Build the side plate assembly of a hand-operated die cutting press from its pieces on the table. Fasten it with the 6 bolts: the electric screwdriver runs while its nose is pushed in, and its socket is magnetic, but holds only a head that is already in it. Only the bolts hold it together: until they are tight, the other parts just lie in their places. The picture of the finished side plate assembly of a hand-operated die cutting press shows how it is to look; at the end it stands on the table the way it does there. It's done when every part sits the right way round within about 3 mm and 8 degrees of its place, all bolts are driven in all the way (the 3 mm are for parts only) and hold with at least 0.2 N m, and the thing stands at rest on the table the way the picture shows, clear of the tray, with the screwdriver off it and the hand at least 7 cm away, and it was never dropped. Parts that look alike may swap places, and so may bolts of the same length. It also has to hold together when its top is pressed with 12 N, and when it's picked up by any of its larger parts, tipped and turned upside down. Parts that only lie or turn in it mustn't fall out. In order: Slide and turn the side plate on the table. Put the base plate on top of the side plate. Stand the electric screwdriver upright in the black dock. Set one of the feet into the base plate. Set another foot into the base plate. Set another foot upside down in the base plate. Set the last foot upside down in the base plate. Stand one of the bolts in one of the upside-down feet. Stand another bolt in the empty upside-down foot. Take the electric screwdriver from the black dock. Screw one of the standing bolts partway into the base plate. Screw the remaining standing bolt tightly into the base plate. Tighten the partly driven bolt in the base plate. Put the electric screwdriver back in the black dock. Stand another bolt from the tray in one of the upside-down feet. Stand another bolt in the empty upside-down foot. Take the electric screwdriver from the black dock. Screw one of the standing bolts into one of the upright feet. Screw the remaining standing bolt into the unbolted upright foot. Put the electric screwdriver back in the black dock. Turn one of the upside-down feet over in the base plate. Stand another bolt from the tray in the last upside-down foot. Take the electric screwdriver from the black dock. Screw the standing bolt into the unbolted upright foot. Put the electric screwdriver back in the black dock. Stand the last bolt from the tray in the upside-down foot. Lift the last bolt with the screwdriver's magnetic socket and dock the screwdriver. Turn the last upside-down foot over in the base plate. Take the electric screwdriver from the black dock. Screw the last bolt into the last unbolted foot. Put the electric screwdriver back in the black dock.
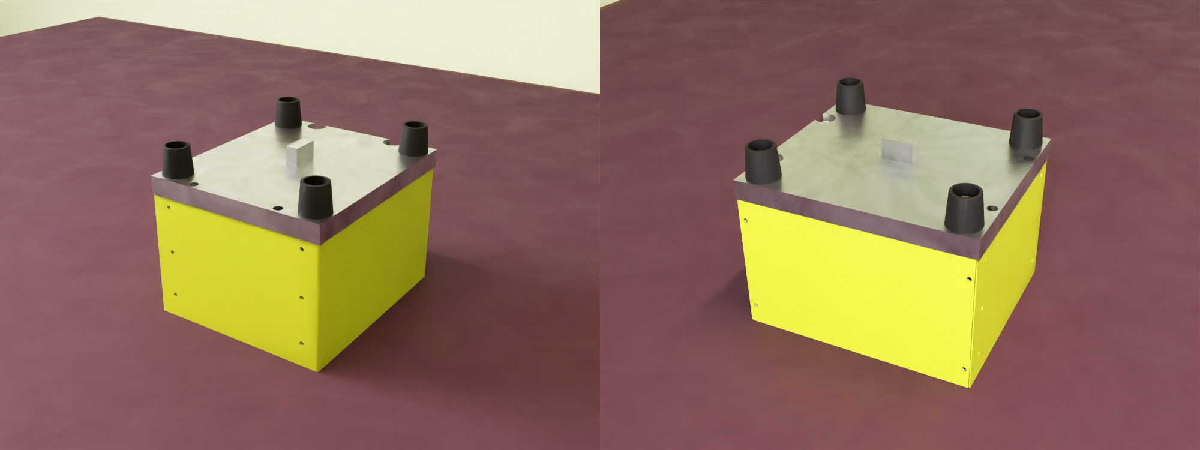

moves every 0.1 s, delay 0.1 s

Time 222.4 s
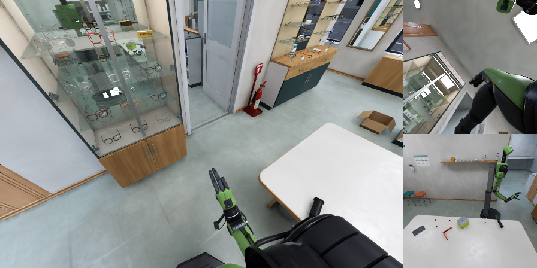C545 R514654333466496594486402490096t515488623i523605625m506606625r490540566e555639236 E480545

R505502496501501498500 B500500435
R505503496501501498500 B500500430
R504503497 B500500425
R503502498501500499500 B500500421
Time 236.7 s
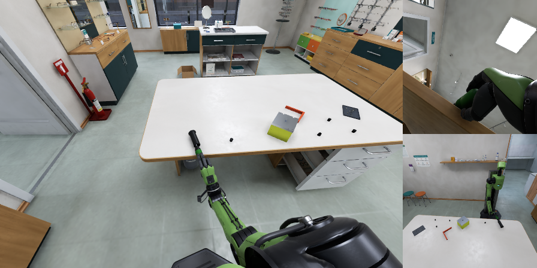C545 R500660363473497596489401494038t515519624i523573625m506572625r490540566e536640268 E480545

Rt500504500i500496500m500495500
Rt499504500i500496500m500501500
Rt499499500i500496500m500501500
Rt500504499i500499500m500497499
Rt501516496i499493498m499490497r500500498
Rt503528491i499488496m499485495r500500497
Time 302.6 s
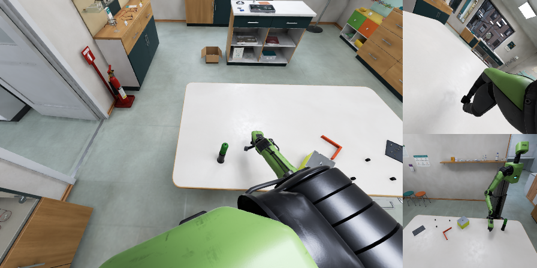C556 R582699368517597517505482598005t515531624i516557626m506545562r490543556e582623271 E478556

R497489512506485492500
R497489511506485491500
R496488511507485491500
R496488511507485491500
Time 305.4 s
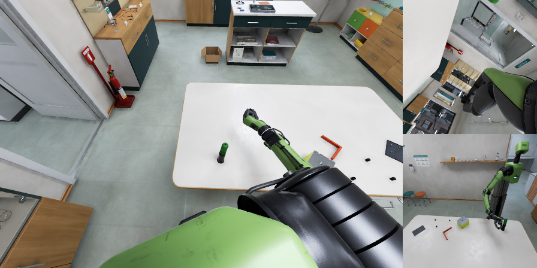C556 R567652390514499599401497514005t515531624i516557626m506545562r490543556e589617274 E478556

R499499500
hold
R499500500500500500500t500510497
hold
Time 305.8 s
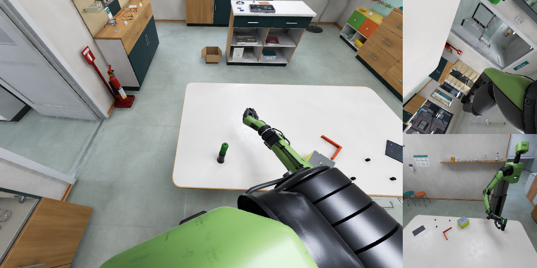C556 R567651390513497599401498513005t515531624i516557626m506545562r490543556e589617274 E478556

R501500500 B501500496
R506501500t501510497 B502500487
R515503500 B503500474
R525506499499501499500 B505500462
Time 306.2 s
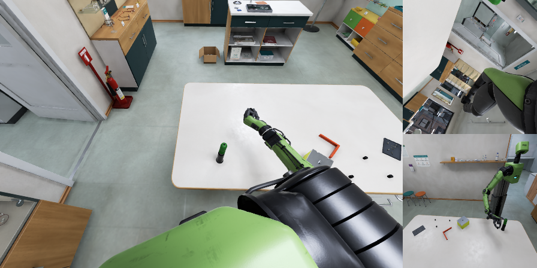C556 R569651390513497599401498513005t514531624i516557626m506545562r490543556e589617275 E478556

R530507498 B507500452
R530507498t502510498 B508500443
R527507498500501500500 B509499435
R525507497500502499500i501491498 B510499428
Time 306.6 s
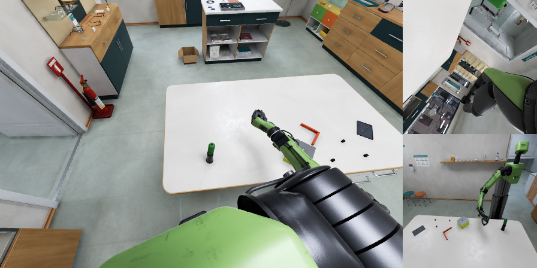C556 R580654389514498599401499514005t515531624i516557626m506545562r490543556e590615277 E478556

R522506496 B511499424
R517504497500501500500t501510497 B511499423
R511502498i502490496 B511499422
R505501499 B511499423
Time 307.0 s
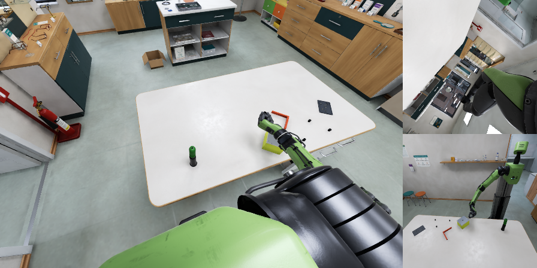C556 R589656388516498599401500516005t515532624i516558626m506545562r490543556e590614279 E478556

R500500500 B511499426
R494499502i501491497 B510499432
R487498503 B508499439
R481496503500499500500 B507500449
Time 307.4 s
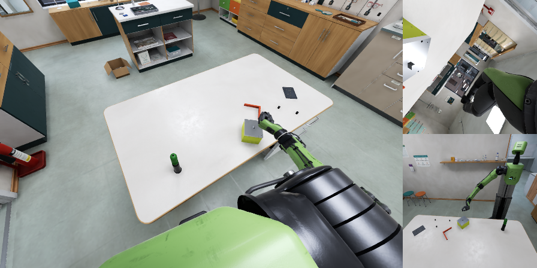C556 R588656388516498599401500516005t515531624i516558626m506545562r490543556e591614279 E478556

R477494503 B506500458
R474493503500499500500 B504500469
R472493503500499500500 B502500480
R470492502501499501500
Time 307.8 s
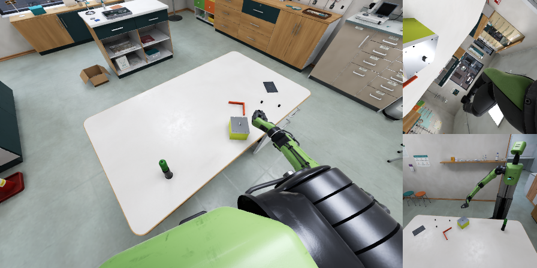C556 R578654389514498599401500514005t515532624i516558626m506545562r490543556e591615276 E478556

R471493501501499501500
R477494500
R486496500
R494498500
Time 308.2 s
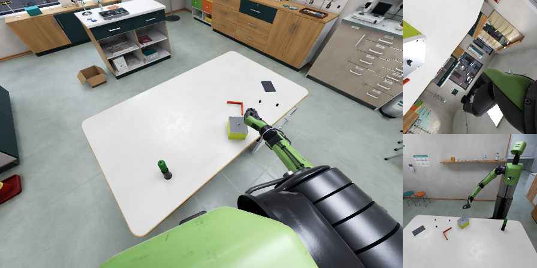C556 R568651390513497599401499513005t515532624i516558626m506545562r490543556e590617274 E478556

R498499499
hold
hold
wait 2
R500500500
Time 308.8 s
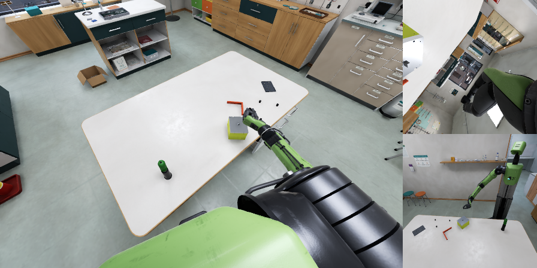C556 R567651390513497599401499513005t515532624i516558626m506545562r490543556e589617274 E478556

R500503500
R500509500e500509500
R499516500e501517500
R499522501e502524500
R500526501e501528500
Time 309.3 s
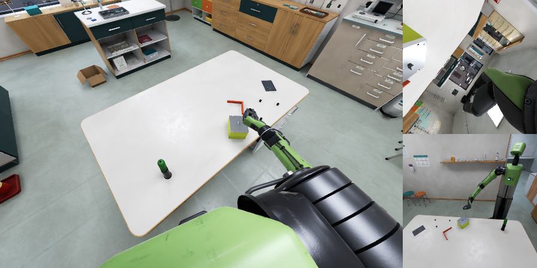C556 R567651390513497599401499513005t515532624i516558626m506545562r490543556e589617274 E478556

R500531500e501532500
R500533500e502535500
R499534501e505538500
R499534502e508540500
